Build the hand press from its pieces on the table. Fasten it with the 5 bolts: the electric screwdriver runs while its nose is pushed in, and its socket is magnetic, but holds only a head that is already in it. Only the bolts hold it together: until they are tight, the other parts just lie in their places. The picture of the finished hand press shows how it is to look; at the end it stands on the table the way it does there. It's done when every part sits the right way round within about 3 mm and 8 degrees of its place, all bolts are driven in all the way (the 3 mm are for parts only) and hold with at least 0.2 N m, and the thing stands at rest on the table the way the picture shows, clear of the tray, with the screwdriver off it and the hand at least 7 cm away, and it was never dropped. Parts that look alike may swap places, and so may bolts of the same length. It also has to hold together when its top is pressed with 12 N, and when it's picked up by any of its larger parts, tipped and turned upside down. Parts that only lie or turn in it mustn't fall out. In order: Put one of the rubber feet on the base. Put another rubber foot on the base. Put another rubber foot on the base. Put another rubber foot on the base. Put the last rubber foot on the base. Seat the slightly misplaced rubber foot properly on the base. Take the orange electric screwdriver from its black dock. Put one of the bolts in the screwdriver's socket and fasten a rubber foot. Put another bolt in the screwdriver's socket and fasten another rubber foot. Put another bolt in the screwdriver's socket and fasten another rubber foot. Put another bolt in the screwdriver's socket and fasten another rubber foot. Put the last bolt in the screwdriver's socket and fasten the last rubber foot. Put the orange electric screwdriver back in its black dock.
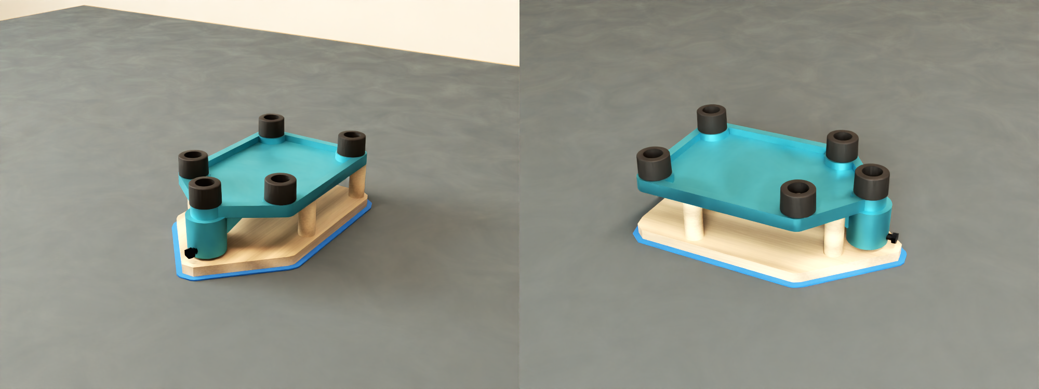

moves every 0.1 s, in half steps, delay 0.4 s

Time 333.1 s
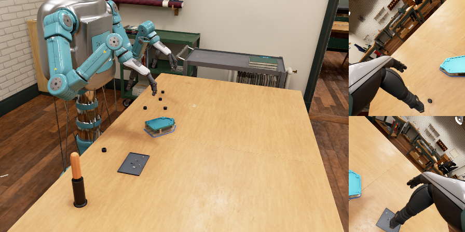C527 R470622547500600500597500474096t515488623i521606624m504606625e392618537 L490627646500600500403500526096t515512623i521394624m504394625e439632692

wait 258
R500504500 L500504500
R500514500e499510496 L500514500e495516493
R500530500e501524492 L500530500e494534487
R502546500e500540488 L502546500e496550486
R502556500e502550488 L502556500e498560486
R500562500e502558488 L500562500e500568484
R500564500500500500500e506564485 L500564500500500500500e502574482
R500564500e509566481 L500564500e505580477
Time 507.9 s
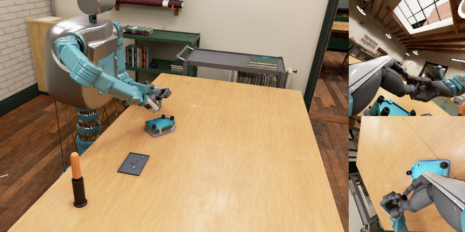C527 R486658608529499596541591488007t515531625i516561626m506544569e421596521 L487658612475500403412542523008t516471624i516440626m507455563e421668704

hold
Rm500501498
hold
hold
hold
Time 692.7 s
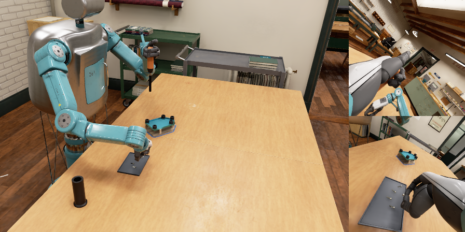C527 R472685515482597518549493587000t518541606i520553607m506545563e406642508 L469586562450492414413505550000t566406579i522464564m505466562e463642668

R503494538528518514500
R503492538528520514500
R503492538528520514500
R501492536528518512500t501505497
R501494536530518512500
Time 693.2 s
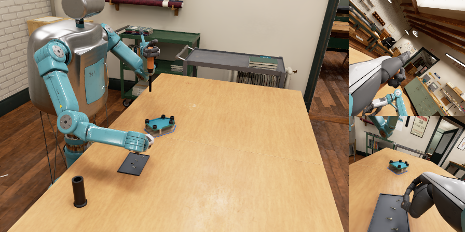C527 R472682524475586544564480574000t518541606i520553607m506545563e407645511 L469586562450492414413505550000t566406579i522464564m505466562e463642668

R501496534528518514500
R501494534528518514500
R500494530528520512500
R500496526528520512500
R499496522528518514500
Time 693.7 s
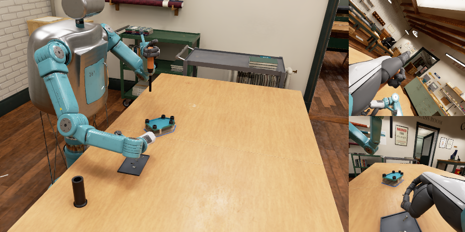C527 R473679534475571566577473558000t518541606i520553607m506545563e404650516 L469586562450492414413505550000t566406579i522464564m505466562e463642668

R501494524530518514500
R501492524528518514500
R503492524528518514500
R503490524528518514500
R503488524528518514500
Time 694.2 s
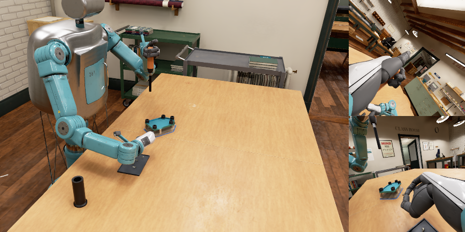C527 R473677543481546587589472534000t518541606i520553607m506545563e399657523 L469586562450492414413505550000t566406579i522464564m505466562e463642668

R505486524528520514500
R505488520528520514500e472514530
R505488520528518514500e466512521
R502490518528518514500e464510515
R502492516528518514500e461512513
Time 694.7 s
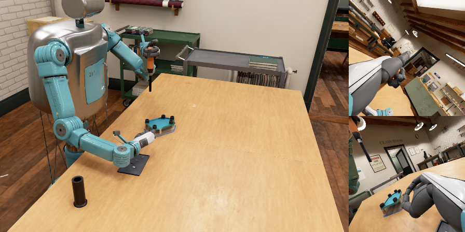C527 R474673549492520598597478512000t518541606i520553607m506545563e392662532 L469586562450492414413505550000t566406579i522464564m505466562e463642668

R502492512528518514500e461510513
R502492514528518512500e463508513
R504488516526516511500e465504511
R509486521517512510500
R514480526
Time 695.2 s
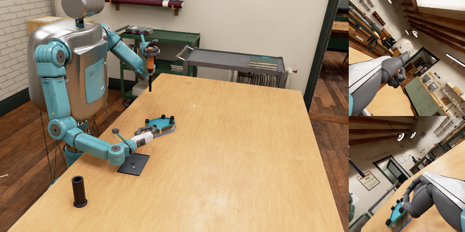C527 R476669554508495600599490492000t518541606i520553607m506545563e383665536 L469586562450492414413504550000t566406579i522464564m505466562e463642668

R518478528e505500503
R518480526
R515486518e505498491
R510490515
R507494507e503498490
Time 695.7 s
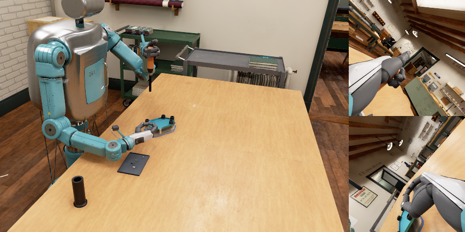C527 R479665559519481596598500481000t518541606i520553607m506545563e379666539 L469586562450492414413505550000t566406579i522464564m505466562e463642668

hold
R500500500
hold
hold
hold
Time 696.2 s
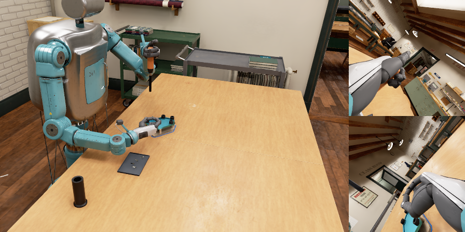C527 R482662563519481596598500481000t518541606i520553607m506545563e380665537 L469586562450492414413504550000t566406579i522464564m505466562e463642668

hold
Rt502505497
hold
hold
hold
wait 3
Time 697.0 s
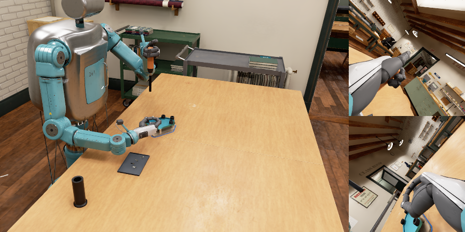C527 R482662563519481596598500481000t519541606i520553607m506545563e380665537 L469586562450492414413505550000t566406579i522464564m505466562e463642668

hold
Ri500496498
hold
hold
hold
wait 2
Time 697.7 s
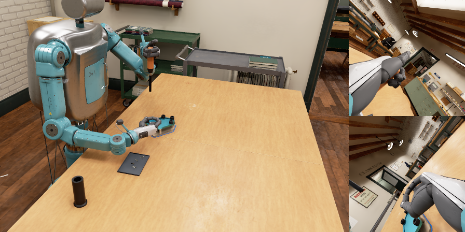C527 R482662563519481596598500481000t519541606i519553607m506545563e380665537 L469586562450492414413505550000t566406579i522464564m505466562e463642668

hold
hold
hold
hold
hold
Rt500505497
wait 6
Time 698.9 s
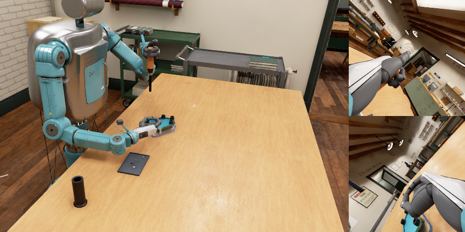C527 R482662563519481596598500481000t519541606i519553607m506545563e380665537 L469586562450492414413505550000t566406579i522464564m505466562e463642668

hold
L500502498
L503508490
L505518481
L508528471500500500500m500495492
L509536462
L512542456498502500500
L514544456e498500486
L512540466
L509536477500500500500
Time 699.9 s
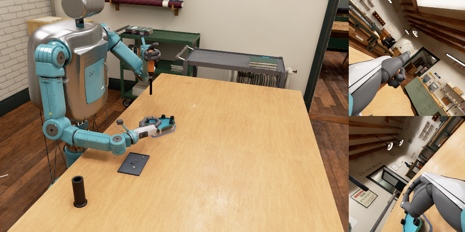C527 R482662563519481596598500481000t519541606i519553607m506545563e380665537 L470591557450491414413504550000t566406579i522464564m505466562e461643666

L504534487
L503530494
L502526498
L500522500
L498516500
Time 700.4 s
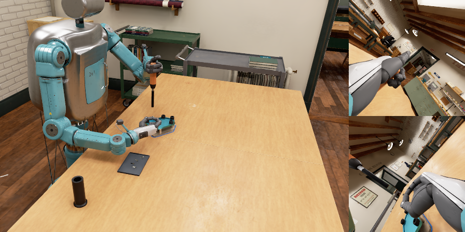C527 R482662563519481596598500481000t519541606i519553607m506545563e380665537 L473600549449490415414505551000t566406579i522464564m505466562e461643663

L498508500
L500504500
hold
hold
hold
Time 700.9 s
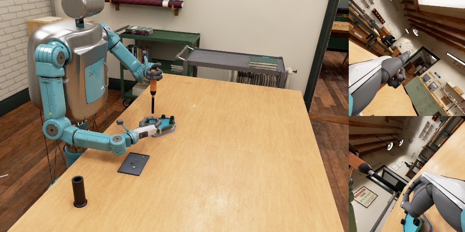C527 R482662563519481596598500481000t519541606i519553607m506545563e380665537 L473607548449490415414505551000t566406579i522464564m505466562e460645665

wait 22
R500500500500500498500 L500500500
R500500500499502494500 L500502500
R500500500499502492500 L500506500
R500500500499504490500t499505497 L500508500
R502498500499504490500 L500506500
